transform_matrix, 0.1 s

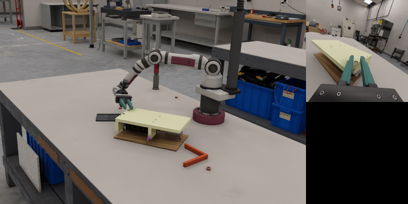R 432 -123 109, 34 94 -4, 94 -33 11, 21. Camera 1306 1280 699, -56 -77 -32, -81 58 4
matrix: -0.090 0.937 0.336 0.432 0.071 -0.331 0.941 -0.123 0.993 0.109 -0.037 0.109; gripper: 0.021

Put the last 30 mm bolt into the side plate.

matrix: -0.090 0.937 0.336 0.432 0.071 -0.331 0.941 -0.124 0.993 0.109 -0.037 0.108; gripper: 0.019
